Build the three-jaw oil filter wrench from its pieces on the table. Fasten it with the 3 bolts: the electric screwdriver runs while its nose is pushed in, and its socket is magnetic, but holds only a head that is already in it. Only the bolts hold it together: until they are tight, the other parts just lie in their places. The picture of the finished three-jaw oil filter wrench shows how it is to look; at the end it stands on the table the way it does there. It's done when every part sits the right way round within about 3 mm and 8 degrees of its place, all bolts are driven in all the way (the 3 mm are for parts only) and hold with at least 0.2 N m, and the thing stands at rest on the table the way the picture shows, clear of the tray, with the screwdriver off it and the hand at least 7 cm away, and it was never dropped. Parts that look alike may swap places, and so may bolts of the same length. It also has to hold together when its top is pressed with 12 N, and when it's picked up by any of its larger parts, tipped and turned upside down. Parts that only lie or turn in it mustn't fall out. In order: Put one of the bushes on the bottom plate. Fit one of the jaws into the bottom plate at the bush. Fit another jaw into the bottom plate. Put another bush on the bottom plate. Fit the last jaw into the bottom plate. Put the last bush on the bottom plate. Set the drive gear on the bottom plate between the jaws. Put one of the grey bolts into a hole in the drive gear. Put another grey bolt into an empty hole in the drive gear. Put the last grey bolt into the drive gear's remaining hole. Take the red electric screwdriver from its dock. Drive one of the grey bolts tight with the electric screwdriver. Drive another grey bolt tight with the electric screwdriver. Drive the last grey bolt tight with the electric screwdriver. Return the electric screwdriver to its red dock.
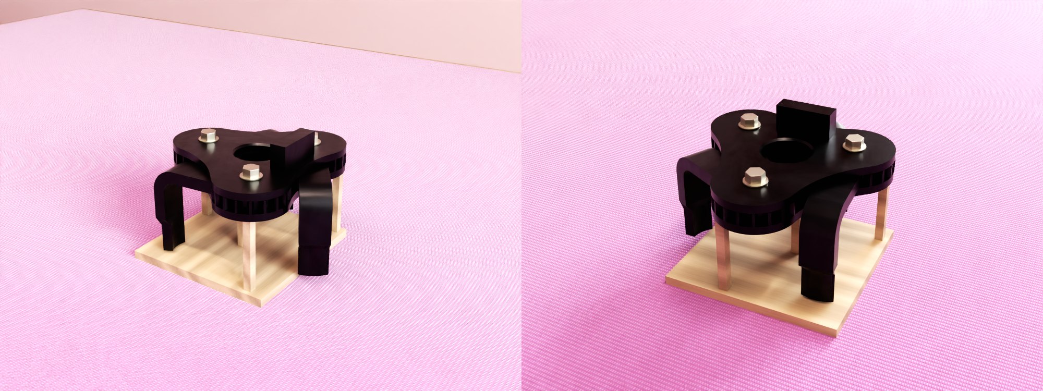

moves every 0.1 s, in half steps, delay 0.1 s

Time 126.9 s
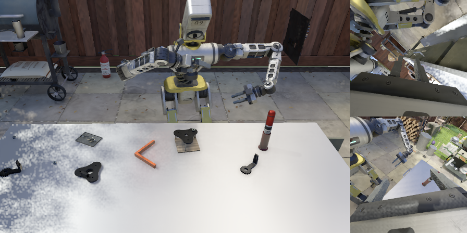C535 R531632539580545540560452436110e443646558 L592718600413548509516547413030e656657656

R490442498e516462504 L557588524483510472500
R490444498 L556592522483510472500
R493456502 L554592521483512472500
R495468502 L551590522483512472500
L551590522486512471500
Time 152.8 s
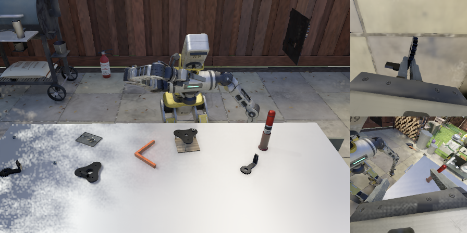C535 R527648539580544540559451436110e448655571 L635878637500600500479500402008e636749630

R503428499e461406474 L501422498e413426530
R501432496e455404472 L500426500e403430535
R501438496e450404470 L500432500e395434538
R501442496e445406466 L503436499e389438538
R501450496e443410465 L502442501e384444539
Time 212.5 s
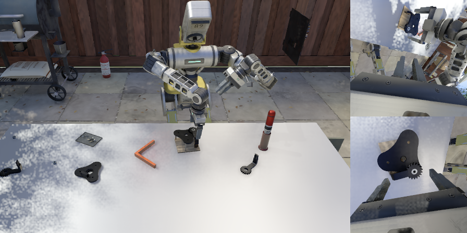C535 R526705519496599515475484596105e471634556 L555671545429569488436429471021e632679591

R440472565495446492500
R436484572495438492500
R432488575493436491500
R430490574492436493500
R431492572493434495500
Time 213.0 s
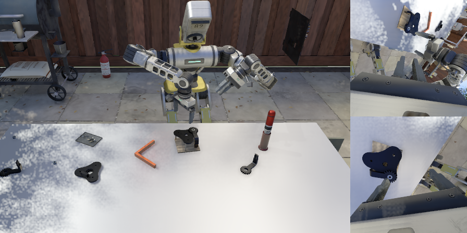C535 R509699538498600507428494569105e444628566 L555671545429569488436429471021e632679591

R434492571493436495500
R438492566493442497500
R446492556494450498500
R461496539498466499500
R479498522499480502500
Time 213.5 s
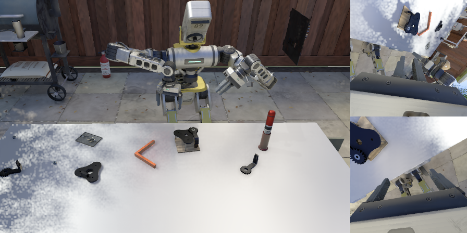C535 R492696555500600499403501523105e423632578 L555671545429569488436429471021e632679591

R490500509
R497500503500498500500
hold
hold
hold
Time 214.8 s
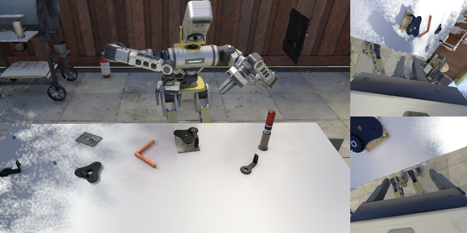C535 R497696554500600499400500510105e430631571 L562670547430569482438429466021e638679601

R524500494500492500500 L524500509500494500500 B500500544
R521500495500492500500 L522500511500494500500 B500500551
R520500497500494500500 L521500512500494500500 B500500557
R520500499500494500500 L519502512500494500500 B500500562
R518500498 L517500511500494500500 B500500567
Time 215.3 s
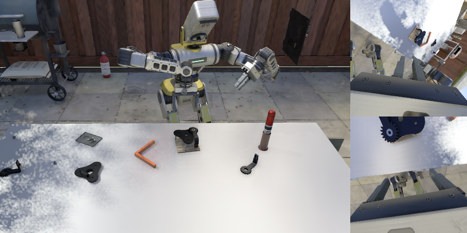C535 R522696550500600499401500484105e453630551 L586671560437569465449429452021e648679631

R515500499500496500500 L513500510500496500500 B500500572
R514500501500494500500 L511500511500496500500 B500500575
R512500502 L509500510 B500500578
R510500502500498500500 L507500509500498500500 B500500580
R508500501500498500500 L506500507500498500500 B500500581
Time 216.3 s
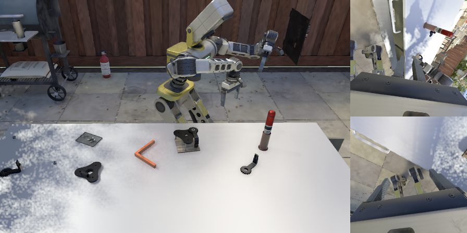C535 R581696567500600499431500428105e525629528 L627671614470569434488429431021e634679708

R493500495501502498500 L497500492 B500500571
R492500493 L496500488500502500500 B500500567
R490500492500504500500 L497500486500504500500 B500500562
R489500489 L499500485500506500500 B500500556
R487500489500506500500 L498500482500506500500 B500500549
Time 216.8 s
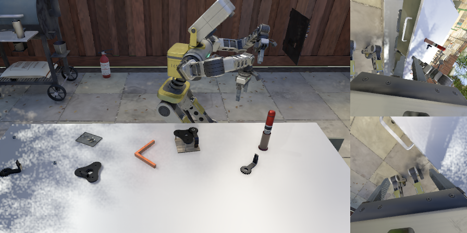C535 R598696582501600500450500414105e552630530 L632671638487569429505429430021e618679730

R488500487500506500500 L497500480500506500500 B500500543
R489500485500506500500 L498500478500506500500 B500500536
R488500482500506500500 L500500478500506500500 B500500528
R486500482500506500500 L499500476500506500500 B500500520
R486500482500506500500 L499500474500506500500 B500500512
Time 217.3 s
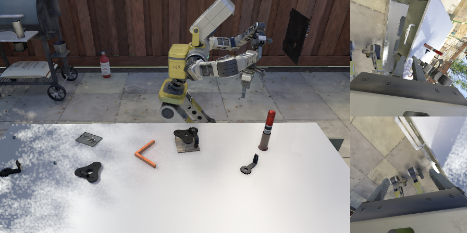C535 R603696589501600500457500410105e562631530 L632671648493569428511429431021e610679736

R486500482500508500500 L500500472501506498500
R486500482500508500500e478500489 L499500474501506498500
R490500487 L498500482500506500500
R494500493500502500500 L499500491
hold
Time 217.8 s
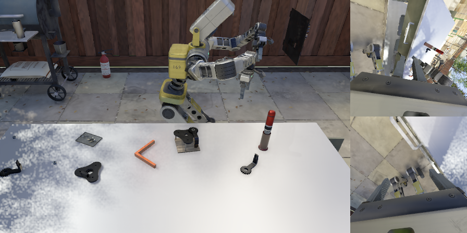C535 R601696586501600500453500412105e558632528 L632671643490569429507429430021e612678731

hold
R500498500
hold
L501500498
hold
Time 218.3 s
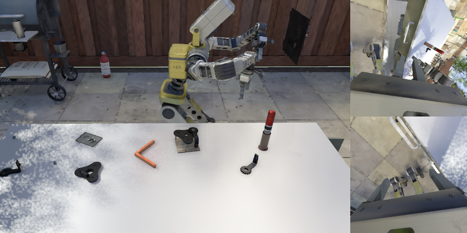C535 R601696585501600500453500412105e558632528 L632671643490569429507429430021e612678731

L500500500
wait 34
R500500500500500500460
R491502495500500500460
R481506488500500500460
R464514477500500500469
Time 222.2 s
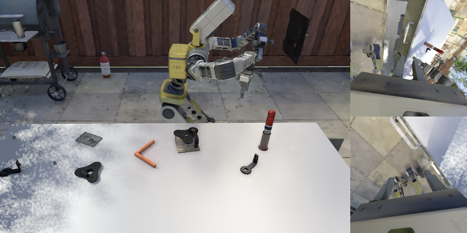C535 R599697585501600500453500412065e556633526 L632671643490569428507429430021e612678731

R447520464500498500500
R437522446500496500500
R435524430500494500500
R442524422500490500500
R452522415499488502500
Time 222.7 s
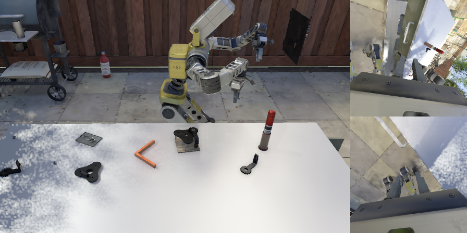C535 R584702571501600500456501410036e532653516 L632671643490569428507429430021e612678731

R463518406497488501500
R474514402497486501500
R481512400499484502500e429556517
R488512399499484502500
R492512398497482501500e456510513
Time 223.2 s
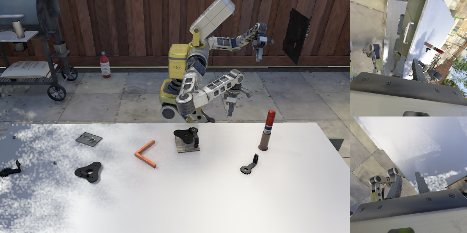C535 R576707545500600501468501405036e510673519 L632671643490569428507429430021e612678731

R495512397498482499500
R498512396498482499500
R500512395498482499500
R502508396497480501500
R504504396497478501500
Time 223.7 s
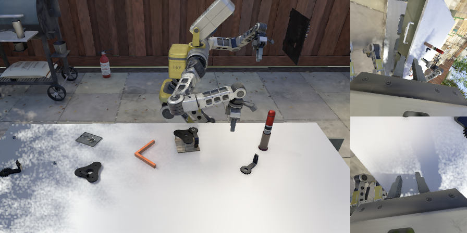C535 R575710517500600501485501401036e505672521 L632671643490569428507429430021e612678731

R508500398498474499500
R512494397498468499500
R520484400498460499500
R530474407498450499500
R545466417498438499500
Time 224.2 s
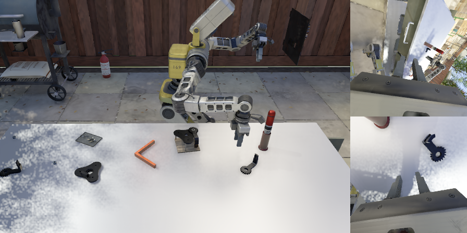C535 R577708490499600501516501401036e514666518 L632671643490569428507429430021e612678731

R560462429498428499500
R555492446498436499500
R541534462496454499500
R521546478496476499500
R509534493498490499500
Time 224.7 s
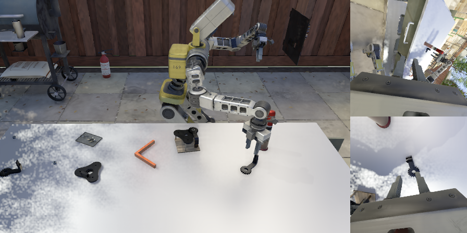C535 R589709475499600500563501422036e530660516 L632671643490569429507429430021e612678731

R503518499
hold
hold
hold
hold
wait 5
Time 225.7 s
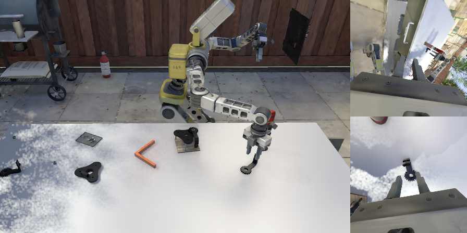C535 R589712475499600499564500424036e530660516 L632671643490569429507429430021e612678731

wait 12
R500504500
R502512501
R503526499503500499500
R501540498
R501550498
R501552498
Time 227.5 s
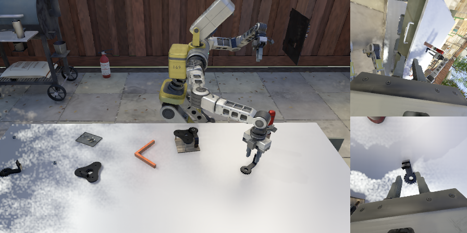C535 R590719474500600500564500424036e531661516 L632671643490569429507429430021e612678731

R501548498
R503538499e508496501
R502524501
R500510500
R498504499
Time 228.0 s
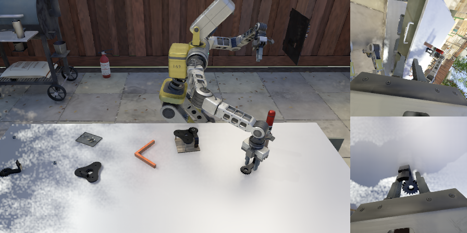C535 R590729474500600500565501424036e533661516 L632671643490569429507429430021e611678732

hold
R500500500500502500464
hold
hold
hold
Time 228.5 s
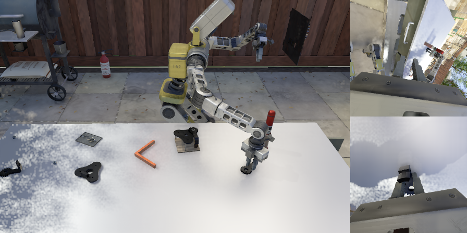C535 R590729474500600500564500423020e533661516 L632671643490569429507429430021e611678732

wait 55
R500494500
R500484500
R496468505
R488450515
R471446530
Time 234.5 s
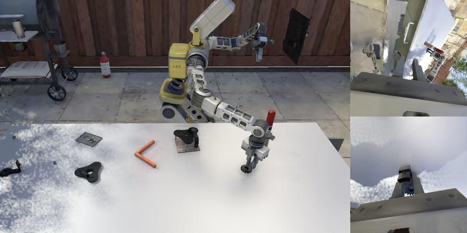C535 R589724475500600500564500423020e529660516 L632671643490569429507429430021e611678732

R448456551
R436470570
R443478581
R461480590
R482478596e461516513
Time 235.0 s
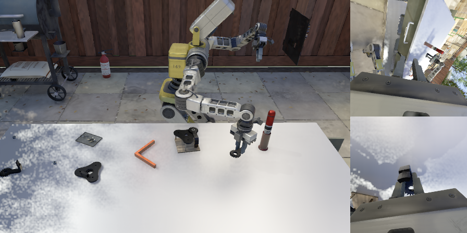C535 R576715492500600499564499423020e507665519 L632671643490569429507429430021e611678732

R503476598
R521474596
R531472596
R538472594
R543472594
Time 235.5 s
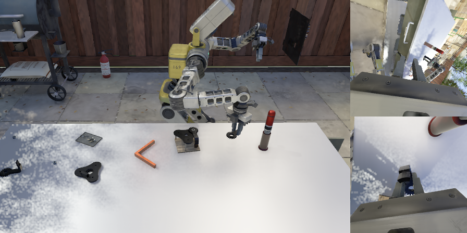C535 R579708518500600499564500423020e509665519 L632671643490569429507429430021e612678731

R548472592
R549472590500498500500
R547474589e575472490
R544476586
R539478577e573468500
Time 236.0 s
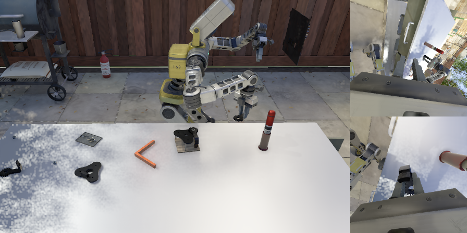C535 R592700543500600499564499423020e529658516 L632670643490569429507429430021e611678732

R533480564
R524484544
R515492523
R505496508
hold
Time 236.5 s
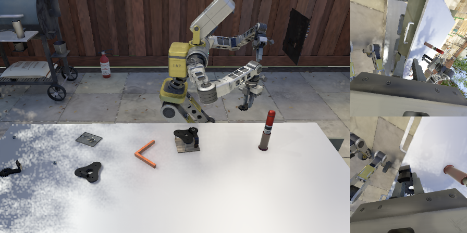C535 R599697555500600500564499423020e539655516 L632671643490569429507429430021e611677732

hold
hold
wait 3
R502498501 L499500502 B500500505
R510498508500498500500 L499500513500496500500 B500500519
R525498523500492500500 L501500530500492500500 B500500536
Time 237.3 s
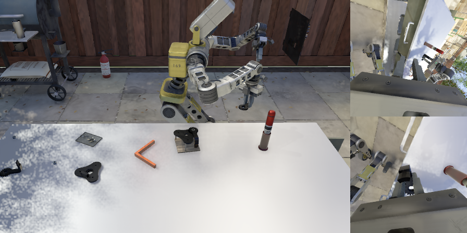C535 R600697556501600500565499424020e543654517 L632671644491569428508429430021e608677735

R534498533499488502500 L500500545500490500500 B500500547
R530498529497490501500 L497500540500490500500 B500500546
R510500513 L499500514 B500500534
R488500487501504498500 L502500484500504500500 B499500515
R473500466503510499500 L506500462500510500500 B494500502
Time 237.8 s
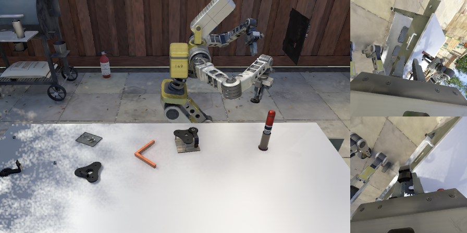C535 R618697574500600499580499440020e567653523 L630671667507569428523429434021e592678750

R471498463502512501500 L506500457500512500500 B485500498
R478498479500508500500 L500498472500508500500 B474500499
R488496491 L498498489 B464500500
B455500501
B447500501
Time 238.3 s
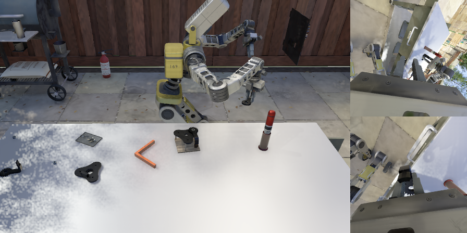C535 R599697568500600500575500434020e544655520 L619671659501569428518429432021e581677744

B441500500
B437500500
B435500500
B434500501
B435500501
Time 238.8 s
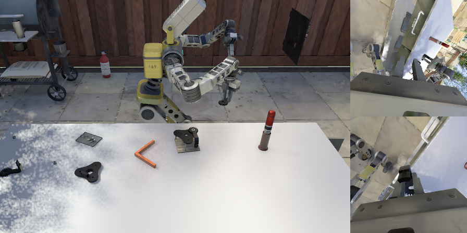C535 R566697567500600500575499434020e509655520 L584671659501569428518429432021e546677744

B438500500
R500500500 B443500500
B450500500
B458500500
B467500500
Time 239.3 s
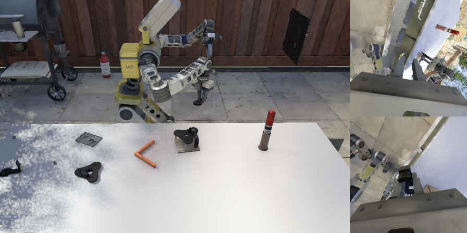C535 R534697567501600500576499434020e479655519 L553670659502569428518429432021e516677744

B476500500
B487500500
B496500499
R500500496500502500500 L504502495500502500500 B501500493
R491500490500504500500 L502502488500504500500 B501500484
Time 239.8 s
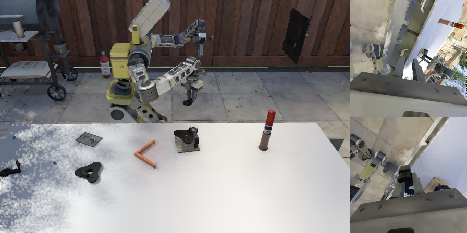C535 R525697566500600500575499434020e471655519 L544671658501569428518429432021e510677743

R483498483500506500500 L501500477500506500500 B500500474
R478498479500508500500 L500498472500508500500 B499500465
R476498478500508500500 L501500470500508500500 B499500457
R476498480500506500500 L498500471500508500500 B500500449
R477498482500506500500 L498500473500506500500 B500500442
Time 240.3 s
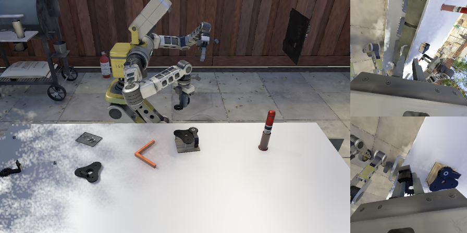C535 R509697552501600500561499421020e444657515 L545671638487569429505429430021e526677725

R478500485499506502500 L497500475500506500500 B500500437
R479500488499506502500 L497498480500506500500 B500500432
R480498490500506500500 L496500481500504500500 B500500427
R481498493500506500500 L494500483500504500500 B500500423
R485498494 L492500486 B500500421
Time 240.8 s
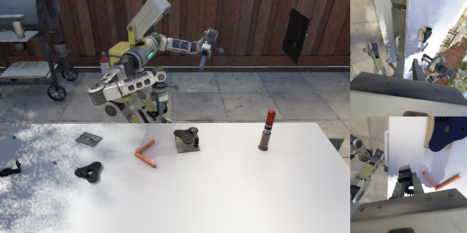C535 R476697534500600499534499406020e403658520 L537671605466569436483429432021e545676693

R491498496500502500500 L497500492501502498500 B500500420
R494498500 L498500495 B500500420
B500500421
B500500423
R504500500 L503500503 B500500426
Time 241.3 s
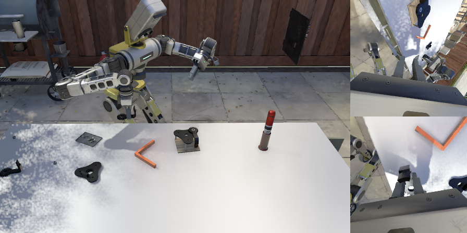C535 R438697528500600499502499400020e365659538 L519671576448570451462429441021e554675657

R509500499500498500500 L506500507 B500500430
R513498499 L509500510499498502500 B500500435
R515498499500496500500 L511498511499496502500 B500500441
R518498498500494500500 L515500512500494500500 B500500448
R521498495500494500500 L516500513500494500500 B500500455
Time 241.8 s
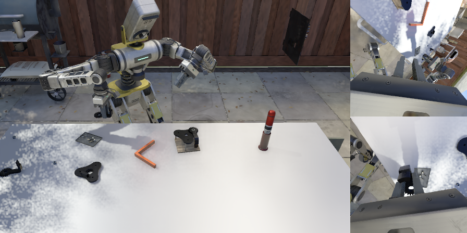C535 R412697532500600499480500402020e344658555 L501671560437569464450429451021e555676632

R526498493500494500500 L518500514500494500500 B500500463
R528500494500494500500 L522500515500494500500 B500500472
R529500492500494500500 L524500516500492500500 B500500481
R531498493500492500500 L524500516500492500500 B500500490
R531498493499492502500 L524500516500492500500
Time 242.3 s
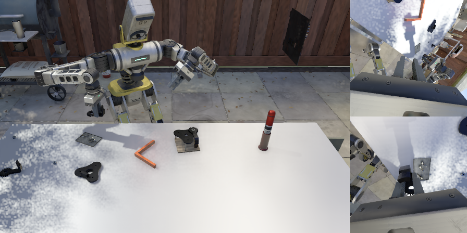C535 R406697533500600500474500403020e341656558 L497671557436569467447429453021e556677627

R526498493499494502500 L522500515500494500500
R519498495500496500500 L515500510500496500500
R510498497 L507500505
hold
R500500500500498500500
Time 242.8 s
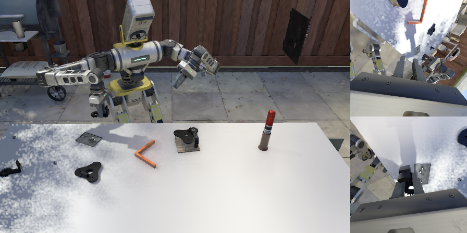C535 R411697532500600500478499402020e344655555 L501671559437569464449429451021e558677631

R502500501 L502500501
hold
L500500500500498500500
hold
L500500500500502500500
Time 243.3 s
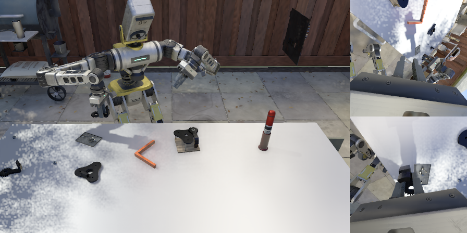C535 R411697532500600500479499402020e344655554 L501671559438569464450429451021e558677631

hold
hold
hold
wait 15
R508498501501496496500
R523496502504490491500
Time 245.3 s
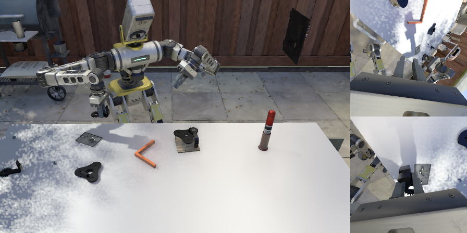C535 R412697532500600500480500402020e344655554 L501671559437569464449429452021e558677631

R547492506508478480500
R574488509513466466500
R596484512513458456500
R612480511510452448500 L500500500500500500540
R616478511505452442500 L503502499496502500540
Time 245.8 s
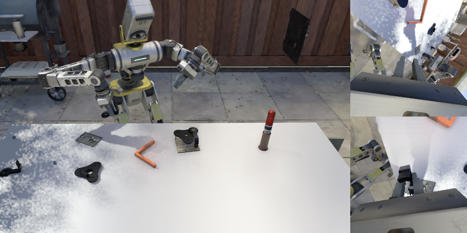C535 R430694534526596513510511401020e350656549 L501671559437569464449429452021e558677631

R615478513502454439500 L505504493489506502540
R615478513497456437500e530516477 L510508487476512506540
R614476510493458435500 L512512479462518509535
R615474508490462432500 L515518472449524510500
R613472508486468430500 L518520466436526509500
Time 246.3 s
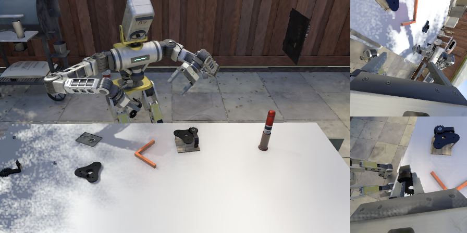C535 R462689537565568533553490416020e360662542 L503673556430557458449418475110e557686636

R611470507485472430500 L521520463428524508500
R611470507483476429500 L523520464424520509500
R607474507480484430500 L519520467429514507500
R597476505480490436500e573572494 L517516472438508504500
R573480505485494449500 L514510482452504503500
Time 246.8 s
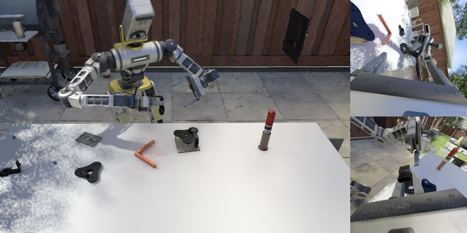C535 R492682540587523543548443434020e378680538 L508678546417518447456420540110e548704639

R548486504490496466500 L510506487470502501500
R523492502494498483500 L503502493485500501500
R508496501498500493500
L499500502498500499500
hold
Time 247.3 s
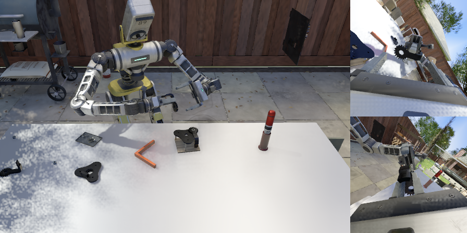C535 R501679540589507544535429439020e385687539 L510679544417506445458429556110e545707638

L500500500
hold
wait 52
L498500499
L490500494
L481498488499498502500
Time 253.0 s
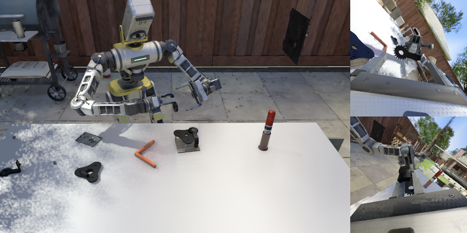C535 R501679540589507544536429439020e385687539 L509680543417506445458429557110e544707637

L475500482497498501500
L470502478498498499500
L470502478
L475502482
L480502486
